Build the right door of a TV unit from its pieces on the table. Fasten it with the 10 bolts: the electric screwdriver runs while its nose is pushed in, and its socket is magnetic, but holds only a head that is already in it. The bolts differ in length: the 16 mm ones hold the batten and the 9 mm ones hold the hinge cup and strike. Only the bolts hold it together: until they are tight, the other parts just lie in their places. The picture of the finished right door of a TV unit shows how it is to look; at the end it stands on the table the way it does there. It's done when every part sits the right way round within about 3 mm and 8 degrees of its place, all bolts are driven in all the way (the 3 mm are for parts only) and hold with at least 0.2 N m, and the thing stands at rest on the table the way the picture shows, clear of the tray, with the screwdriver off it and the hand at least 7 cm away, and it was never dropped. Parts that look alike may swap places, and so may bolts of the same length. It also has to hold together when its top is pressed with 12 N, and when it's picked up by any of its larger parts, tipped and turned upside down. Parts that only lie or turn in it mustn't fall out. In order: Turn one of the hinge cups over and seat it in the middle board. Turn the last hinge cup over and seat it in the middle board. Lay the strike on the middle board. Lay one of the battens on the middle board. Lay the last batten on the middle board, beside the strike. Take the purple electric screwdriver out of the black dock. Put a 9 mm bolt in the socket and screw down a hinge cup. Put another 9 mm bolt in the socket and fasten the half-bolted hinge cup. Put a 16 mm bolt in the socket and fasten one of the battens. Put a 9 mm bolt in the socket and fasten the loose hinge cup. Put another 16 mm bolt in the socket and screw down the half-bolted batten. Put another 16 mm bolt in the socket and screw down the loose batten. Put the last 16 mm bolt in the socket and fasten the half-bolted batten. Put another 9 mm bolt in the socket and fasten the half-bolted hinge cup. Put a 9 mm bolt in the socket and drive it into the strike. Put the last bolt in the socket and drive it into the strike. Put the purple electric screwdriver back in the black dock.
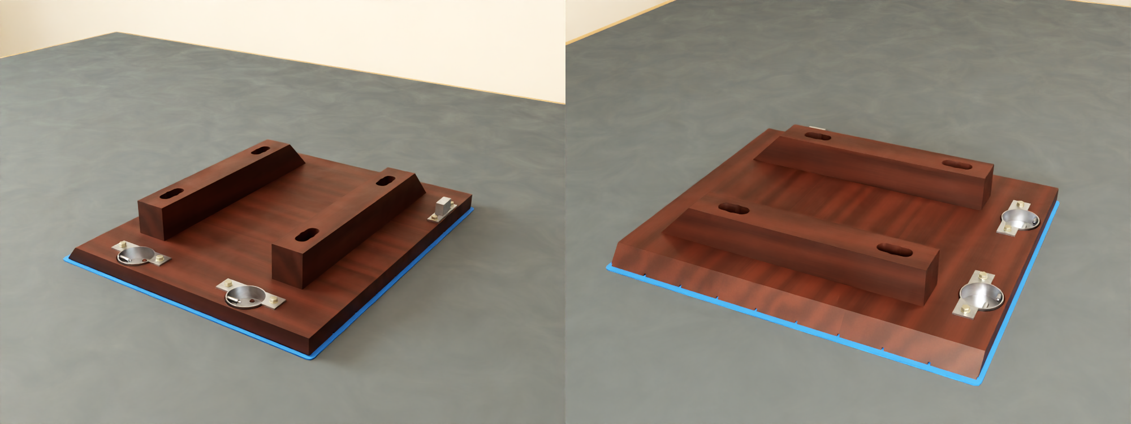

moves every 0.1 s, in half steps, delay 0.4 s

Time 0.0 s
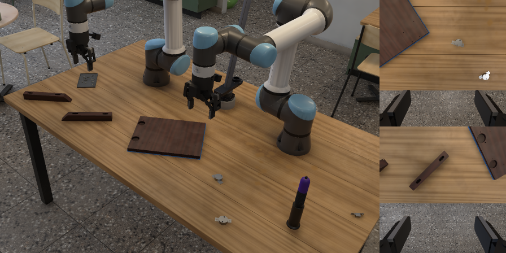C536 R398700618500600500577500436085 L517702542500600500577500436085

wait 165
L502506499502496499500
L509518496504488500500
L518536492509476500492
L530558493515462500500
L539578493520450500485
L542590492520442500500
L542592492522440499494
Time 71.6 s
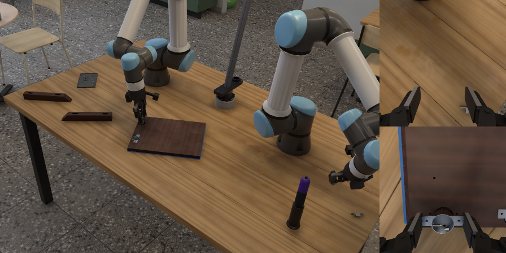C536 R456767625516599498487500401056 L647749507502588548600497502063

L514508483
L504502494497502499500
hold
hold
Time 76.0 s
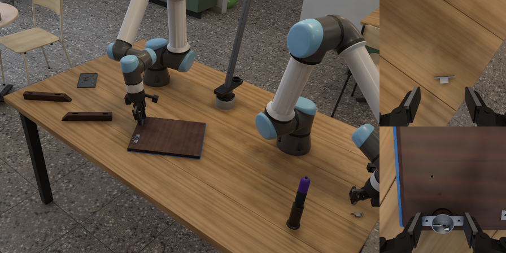C536 R455770625515599497487499401056 L662758493503594535600500492063

R500508500
R500506500
hold
hold
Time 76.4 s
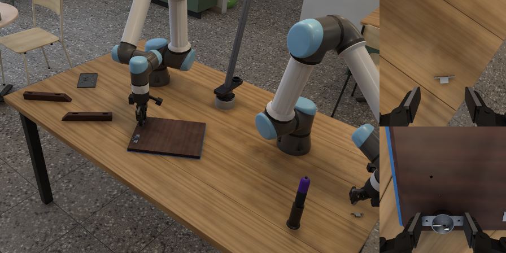C536 R456771625502600499487499401056 L662758493503594535600500492063

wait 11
R500500500500500500515
R500500500500500500510
hold
hold
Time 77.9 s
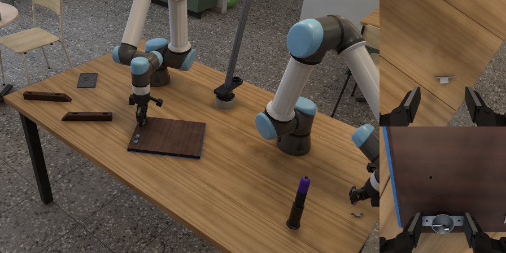C536 R456772625502600499487499401056 L662758493503594535600500492063

hold
R496496500
R490490502501500502500
R492488502
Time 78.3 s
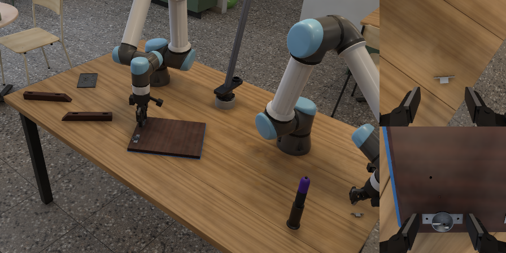C536 R456772625502600499487499401067 L662758493503594535600500492063

R496490500
hold
hold
R500500500502500499460
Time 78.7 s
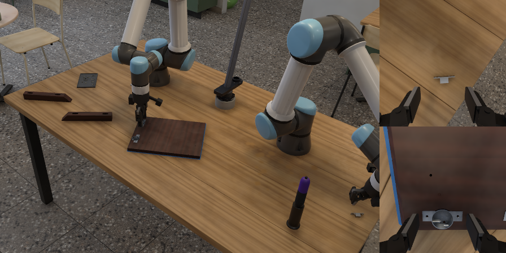C536 R455771625501600499487499401066 L662758493503594535600500492063

R500500500502500499460
R500500500500500500460
hold
hold
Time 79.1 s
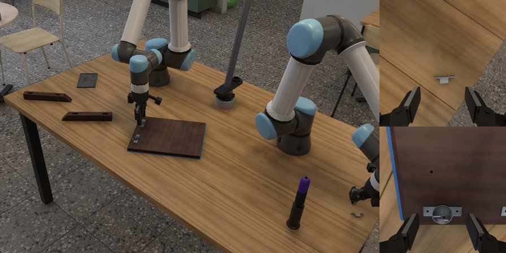C536 R455770625501600499487499401066 L662758493503594535600500492063

R501502502
R503506501
R503508501
R500508500
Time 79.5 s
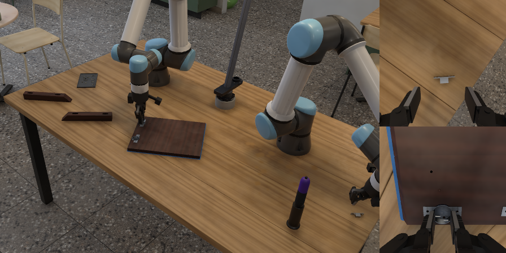C536 R454770625501600500487500401022 L662758493503594535600500492063

R500508500
R500510500
hold
hold
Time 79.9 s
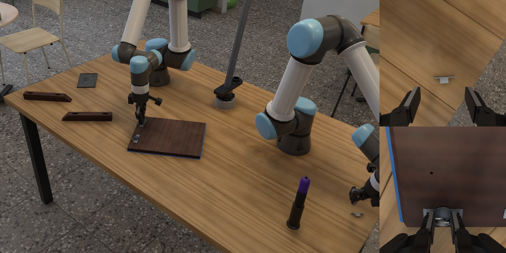C536 R455771625501600499487500401022 L662758493503594535600500492063

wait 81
R500508500
R501504502 L503500497498496501500
R501494502 L506500493498492501500
R500478500 L506498493500492500500
R499462498 L505498496500492500500
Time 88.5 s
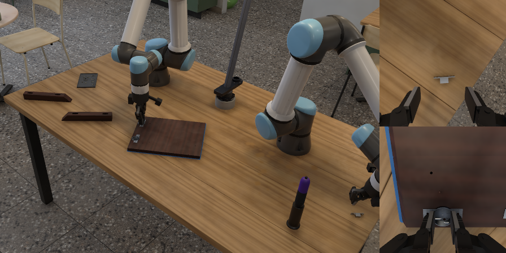C536 R455771625501600500487500401022 L662758493503594535600500492063

R498452501
R499448503
R498456501
R499470498
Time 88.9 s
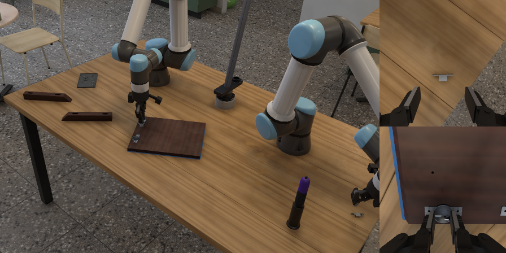C536 R455769625501600500487500401022 L662758492501594534600500497063

R499486498
hold
R500500500
hold
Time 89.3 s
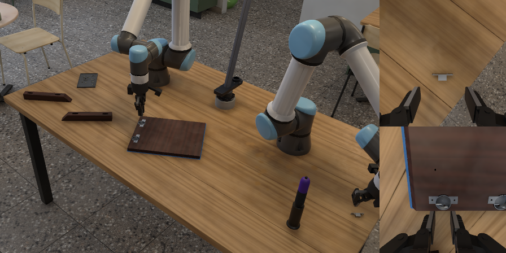C536 R455758626501600499487499401022 L663758492500594534600500499063

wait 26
L499506503
L500516504
L500530509
L500538513
L500542515
